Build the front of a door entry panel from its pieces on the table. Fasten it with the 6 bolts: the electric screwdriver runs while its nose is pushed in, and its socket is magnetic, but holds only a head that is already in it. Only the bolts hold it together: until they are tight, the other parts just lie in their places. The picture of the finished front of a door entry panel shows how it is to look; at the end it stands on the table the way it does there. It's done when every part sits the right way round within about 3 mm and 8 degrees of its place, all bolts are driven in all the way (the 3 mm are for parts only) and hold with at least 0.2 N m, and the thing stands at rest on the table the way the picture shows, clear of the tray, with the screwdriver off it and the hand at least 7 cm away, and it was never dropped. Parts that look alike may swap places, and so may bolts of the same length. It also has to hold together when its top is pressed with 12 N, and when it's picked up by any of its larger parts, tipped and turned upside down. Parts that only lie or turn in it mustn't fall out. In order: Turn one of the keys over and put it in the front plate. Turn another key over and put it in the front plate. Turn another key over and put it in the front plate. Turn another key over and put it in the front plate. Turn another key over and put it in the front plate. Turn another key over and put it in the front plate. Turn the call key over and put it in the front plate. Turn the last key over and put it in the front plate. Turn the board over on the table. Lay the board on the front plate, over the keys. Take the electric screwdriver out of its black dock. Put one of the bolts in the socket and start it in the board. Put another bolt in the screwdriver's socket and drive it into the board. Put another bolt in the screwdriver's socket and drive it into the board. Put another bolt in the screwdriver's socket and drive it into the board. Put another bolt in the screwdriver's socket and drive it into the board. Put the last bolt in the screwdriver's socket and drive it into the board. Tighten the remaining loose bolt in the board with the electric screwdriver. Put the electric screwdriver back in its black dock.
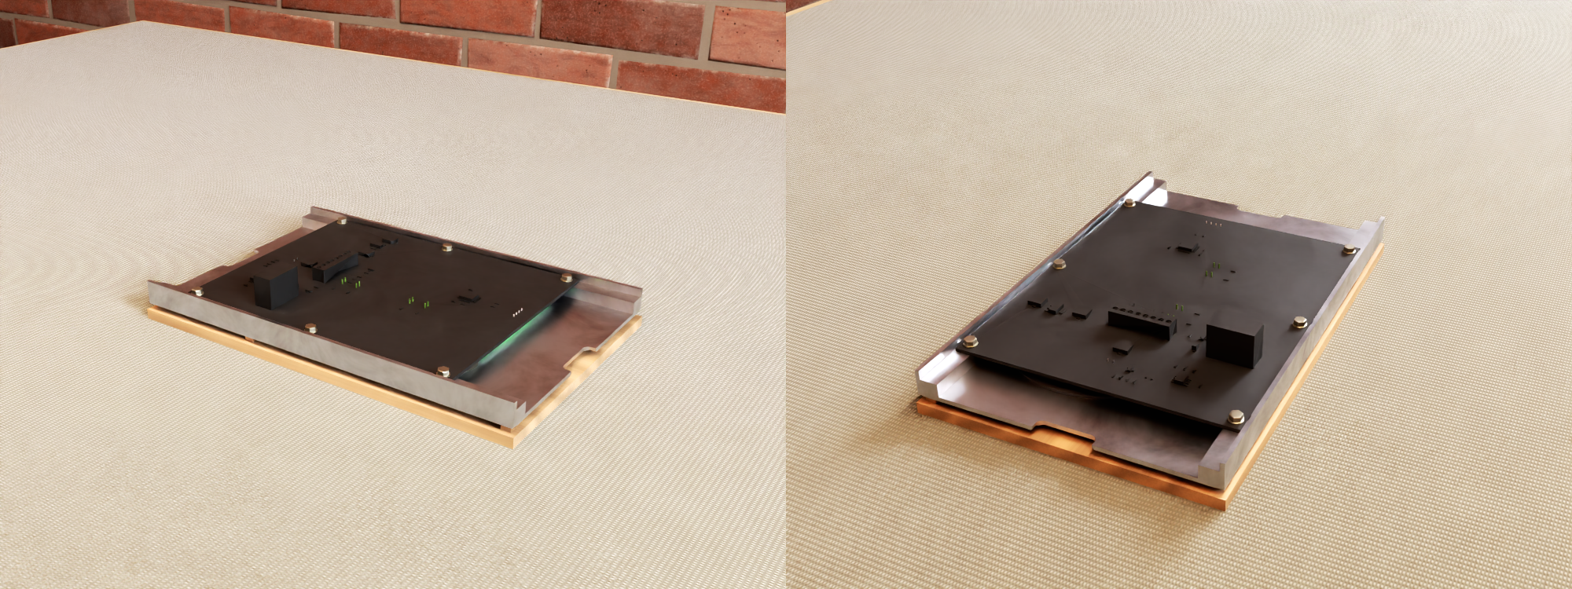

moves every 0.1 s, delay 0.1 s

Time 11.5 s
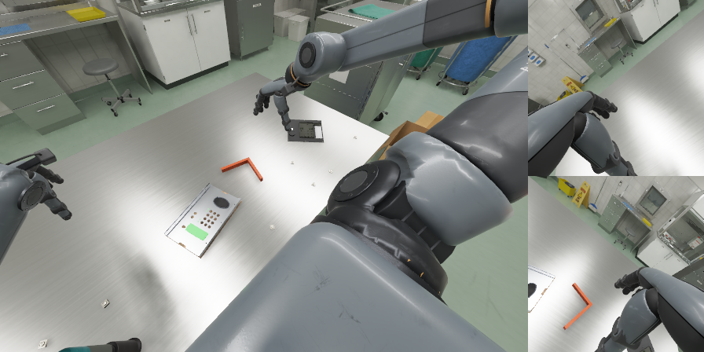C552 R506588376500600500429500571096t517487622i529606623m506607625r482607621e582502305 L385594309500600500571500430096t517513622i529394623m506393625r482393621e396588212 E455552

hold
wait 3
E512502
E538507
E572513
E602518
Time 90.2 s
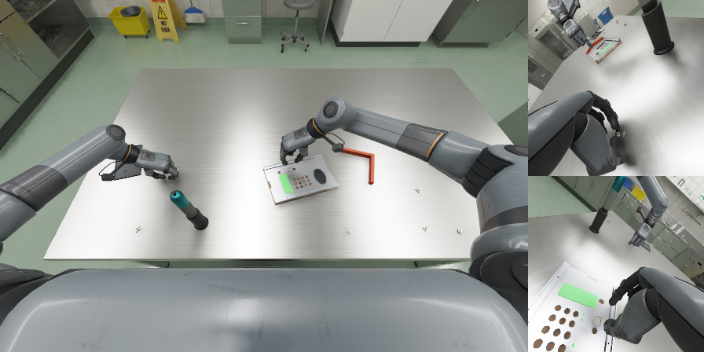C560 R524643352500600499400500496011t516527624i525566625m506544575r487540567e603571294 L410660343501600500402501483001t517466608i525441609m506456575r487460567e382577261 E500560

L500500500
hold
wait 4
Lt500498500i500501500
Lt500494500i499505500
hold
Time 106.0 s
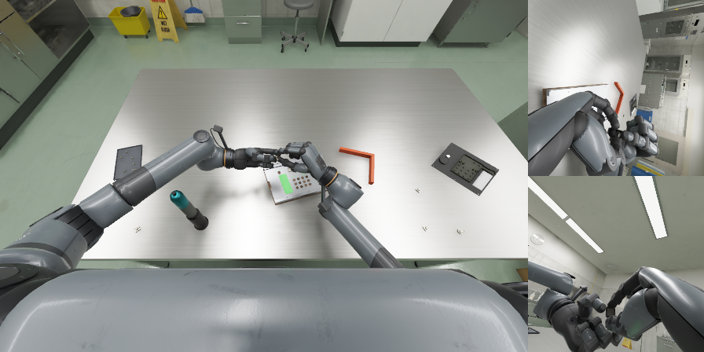C560 R513621341415534539484411542003t516532624i524558626m506544568r487541559e588613234 L510623339585466461449434446004t517468608i525439610m506457573r487460565e404597275 E500560

R501499499 L495502502
R503498498 L492503503
R505498497 L490503504
R507500496500498498500 L484502502501501499500
R510503496500496496500 L478499498504502499500
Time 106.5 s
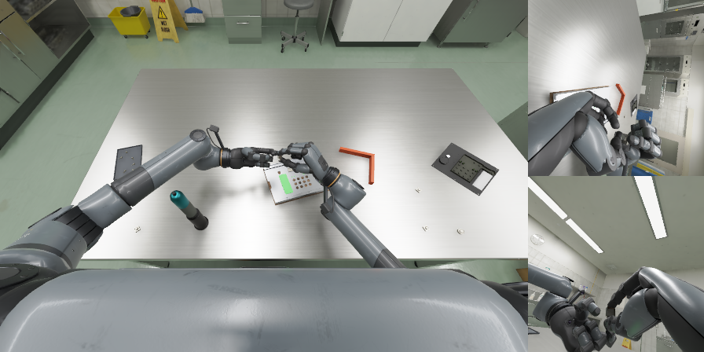C560 R515621340415535538482411542003t516532624i524558626m506544568r487541559e590612233 L505624341585466460448434446004t517468608i525439610m506457574r487460566e403597274 E500560

R510506497500494493500 L473496493511505498500
R509508498500492491500 L472493488519508496500
R509509498500490489500 L470493486524509496500e492498492
R510511498500489487500 L468495484526510497500
R510512498501488486500 L465497484527509499500
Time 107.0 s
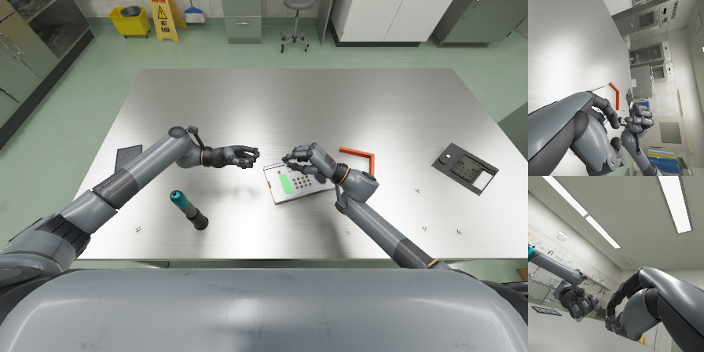C560 R521627338418552524458417536003t516532624i524558626m506544568r487541559e602604241 L487622333576483437436462433004t517468608i525439610m506457574r487460566e398596269 E500560

R510514498501489485500 L463499483527508500500
R510514499501489484500 L462500483527508502500
R509513500501489484500e514482522 L462502483527508503500
R507512500501490484500 L461503483527507505500
R506513500501490484500t502506499 L460505484527507506500
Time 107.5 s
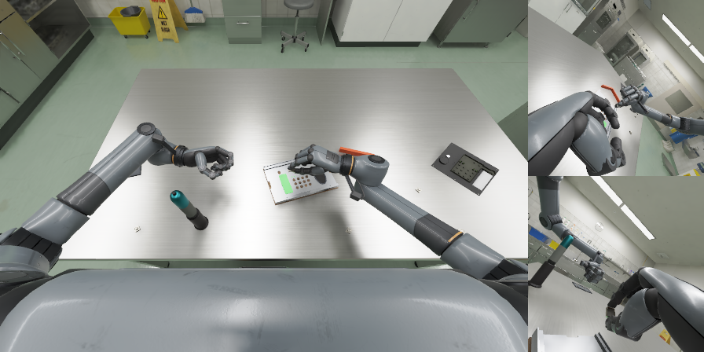C560 R526634337432572511432431525003t516532624i524558626m506544568r487541559e611595253 L468624324568519429429490430004t517468608i525439610m506457574r487460566e390591260 E500560

R505512500501491484500 L459506484527507507500e481482481
R505511500501492484500 L459507484526506508500
R504510501501492483500 L459509484525506509500
R503510502501492482500 L458511483525507511500
R502509503500493482500 L458513484525508512500
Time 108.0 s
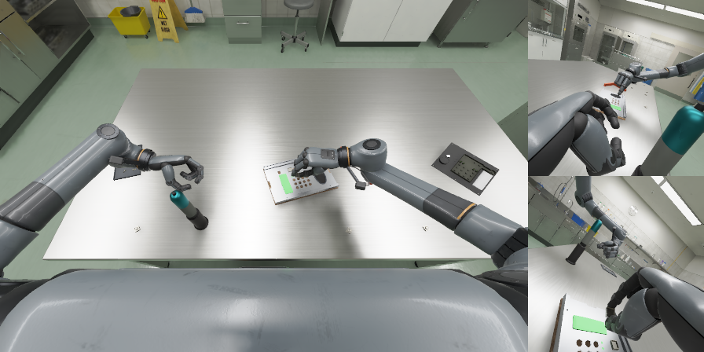C560 R529642337459591504409459509003t516531624i524558626m506544568r487541559e615585265 L442631315551566445420512441004t517468608i525439610m506457574r487460566e381581247 E500560

R500508503500494483500 L459513485524508512500
R499507504500496483500 L461514487523508513500
R498506504500497484500 L462516488523508514500e492477476
R498505505500497486500 L464517488523509515500
R497504505499498488500 L465517489522509515500
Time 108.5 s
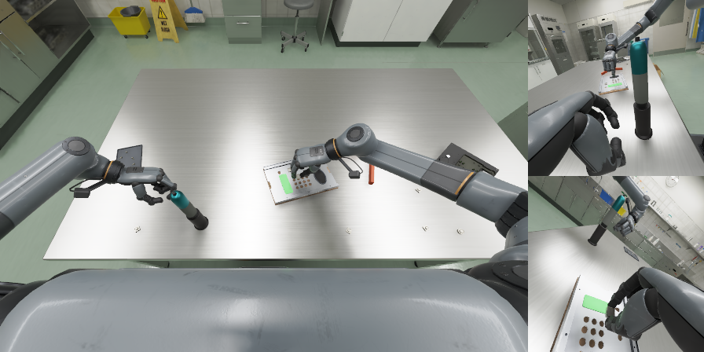C560 R529646339484599502401484503003t516531624i524558626m506544568r487541559e613576278 L422640310526592472411513457004t517468608i525439610m506457574r487460566e376570233 E500560

R496504503499499489500 L470517491519508514500
R496503502499499491500 L476516493515508513500
R496504503499499494500 L482513494512507511500
R496506504500500496500 L486510495510505508500
R497508503500500498500 L489509497507503505500
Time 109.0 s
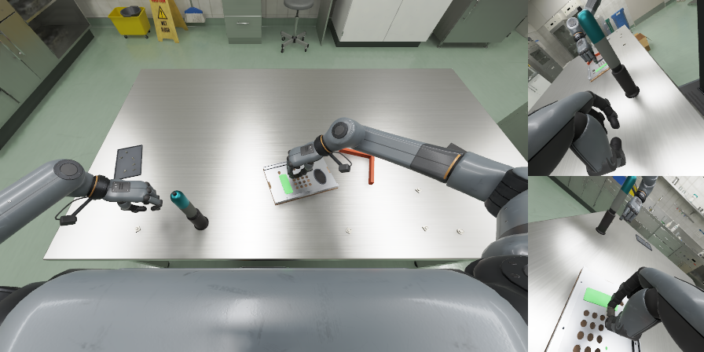C560 R527649341500600500400500502003t516531624i524558626m506544568r487541559e610574285 L408648307503600498404502472004t517468608i525439610m506457574r487460566e376565224 E500560

R499508501500500499500 L491509498503502503500
R499505500 L494507499
hold
hold
hold
